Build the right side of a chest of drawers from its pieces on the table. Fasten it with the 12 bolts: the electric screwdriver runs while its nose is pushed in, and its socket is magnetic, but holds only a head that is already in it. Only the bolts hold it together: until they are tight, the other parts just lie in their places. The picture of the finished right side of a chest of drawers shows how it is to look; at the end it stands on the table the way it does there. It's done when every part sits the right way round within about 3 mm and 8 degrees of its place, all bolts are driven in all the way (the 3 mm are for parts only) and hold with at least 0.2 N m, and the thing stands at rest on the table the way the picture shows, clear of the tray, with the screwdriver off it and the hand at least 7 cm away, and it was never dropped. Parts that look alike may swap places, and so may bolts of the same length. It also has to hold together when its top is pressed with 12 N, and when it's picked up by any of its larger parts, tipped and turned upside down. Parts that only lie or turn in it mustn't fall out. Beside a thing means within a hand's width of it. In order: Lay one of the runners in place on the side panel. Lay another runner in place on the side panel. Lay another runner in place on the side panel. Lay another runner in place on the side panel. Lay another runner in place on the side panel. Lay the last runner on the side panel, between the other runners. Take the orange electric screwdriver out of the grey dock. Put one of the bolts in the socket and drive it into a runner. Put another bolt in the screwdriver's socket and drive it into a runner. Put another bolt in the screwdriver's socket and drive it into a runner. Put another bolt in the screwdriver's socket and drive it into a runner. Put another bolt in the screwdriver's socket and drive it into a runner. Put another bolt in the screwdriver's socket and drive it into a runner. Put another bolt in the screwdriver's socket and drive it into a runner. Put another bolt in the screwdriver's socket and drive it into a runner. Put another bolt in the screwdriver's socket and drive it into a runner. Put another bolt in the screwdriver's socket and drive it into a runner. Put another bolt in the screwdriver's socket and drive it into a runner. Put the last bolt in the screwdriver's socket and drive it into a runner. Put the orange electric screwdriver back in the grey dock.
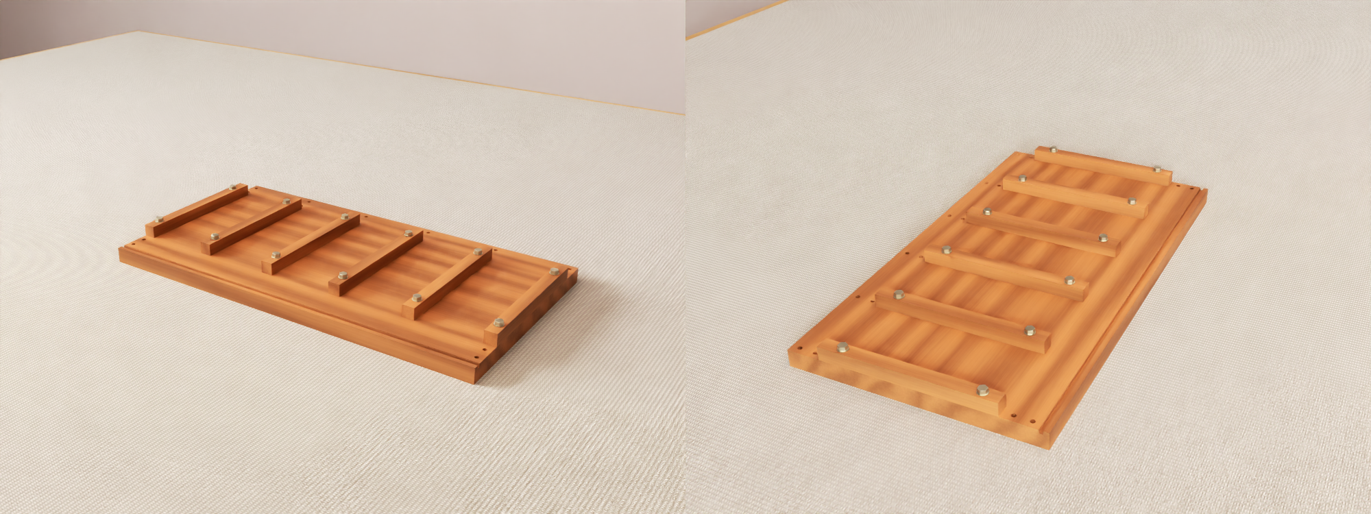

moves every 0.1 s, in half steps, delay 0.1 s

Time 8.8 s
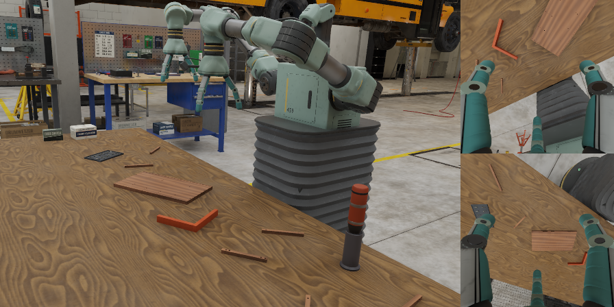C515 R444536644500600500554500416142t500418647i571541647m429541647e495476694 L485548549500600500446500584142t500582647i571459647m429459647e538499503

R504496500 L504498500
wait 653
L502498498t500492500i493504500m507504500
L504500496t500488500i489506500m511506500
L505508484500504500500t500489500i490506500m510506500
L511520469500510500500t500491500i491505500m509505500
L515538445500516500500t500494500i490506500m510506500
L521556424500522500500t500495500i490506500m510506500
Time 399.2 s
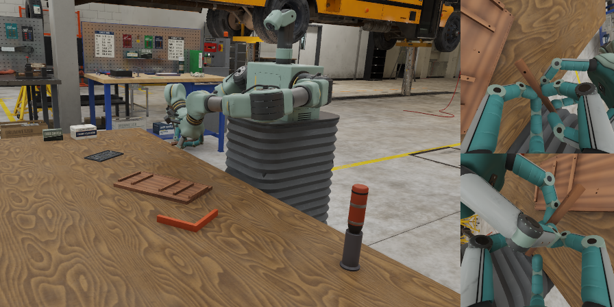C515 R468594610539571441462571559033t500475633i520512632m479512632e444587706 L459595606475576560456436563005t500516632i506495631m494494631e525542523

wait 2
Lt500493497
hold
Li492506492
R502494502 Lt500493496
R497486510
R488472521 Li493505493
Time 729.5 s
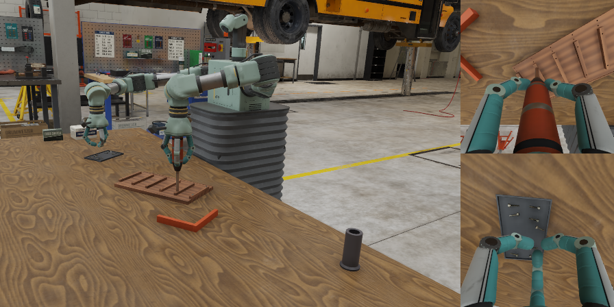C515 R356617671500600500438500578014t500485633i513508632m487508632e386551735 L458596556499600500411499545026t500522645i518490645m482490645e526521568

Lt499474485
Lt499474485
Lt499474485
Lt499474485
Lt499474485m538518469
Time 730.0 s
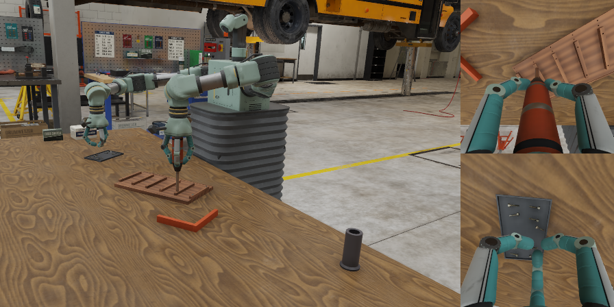C515 R356617671500600500438500578014t500485633i513508632m487508632e386551735 L458597556499600500411499545026t500522645i518490645m482490645e526521568

Lt499474485i465521470
Lt499474485m538517469
Lt499474485
Lt499474485
Lt499474485
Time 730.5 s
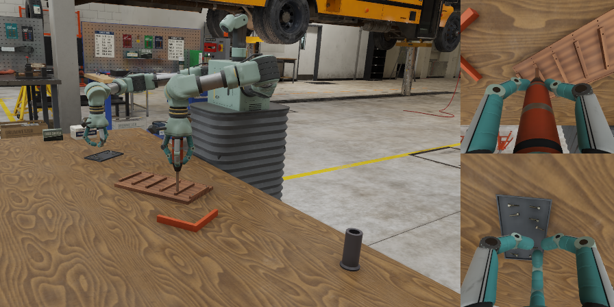C515 R356617671500600500438500578014t500485633i513508632m487508632e386551735 L458597556499600499411499545026t500522645i517489645m481490645e526521568

Lt499474485
Lt499474485i465521470
Lt499474485
Lt499474485
Lt499474485
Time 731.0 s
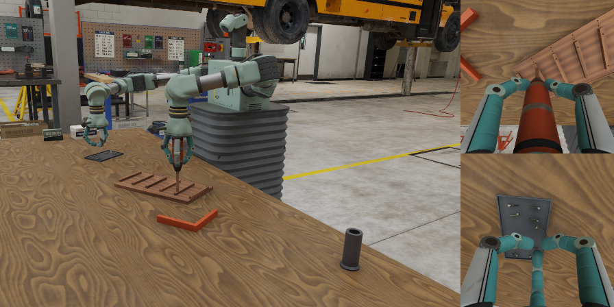C515 R356617671500600500438500578014t500485633i513508632m487508632e386551735 L458597556499600499411499545026t500522645i517490645m481490645e526521568

Lt499474485
L502500502t499474485
L502494502t499474485
L504492500504500500500t499474485m539517469
L506492499506500503500t499474485
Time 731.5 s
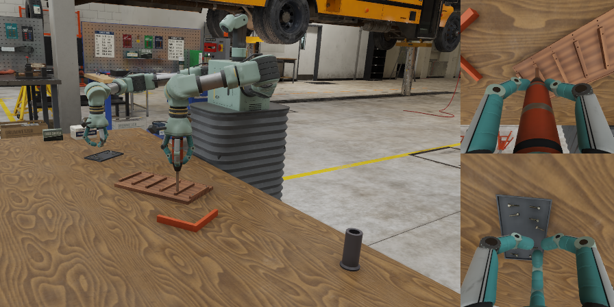C515 R356617671500600500438500578014t500485633i513508632m487508632e386551735 L458596556499600500411499545026t500522645i518490645m481490645e526521568

L509494493509500507500t499474485i465521470
L513496487513500509500t499473485
L516498483519500512500t499473485m538516469
L516498481521500514500t499473485
L516500481521500514500t499473485
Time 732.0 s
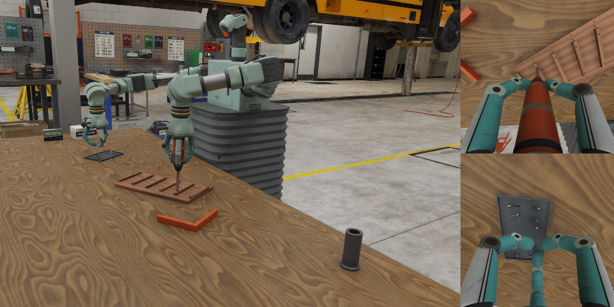C515 R356617671500600500438500578014t500485633i513508632m487508632e386551735 L459596554495600506411493545026t500522645i518490645m482490645e529522567

L516500481521500514500t499473485
L516500481521500514500t499473485
L518502479521500514500t499473485
L516502481521500514500t499473485
L516500483519500514500t499473485
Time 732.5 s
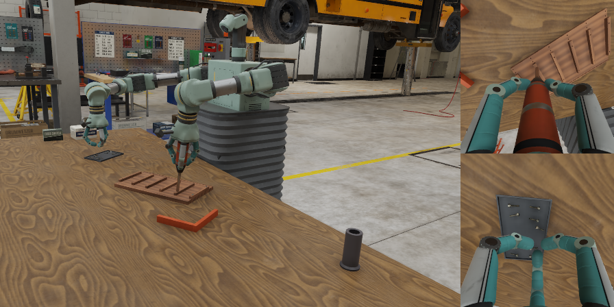C515 R356617671500600500438500578014t500485633i513508632m487508632e386551735 L461596550486597520412478542026t500522645i518490645m482490645e534527566

L513498487515500511500t499473485i465521470
L511496491513500509500t499473485
L507490493509500507500t499473485m539516469
L505484494508502505500t499473485
L502474498t499473485
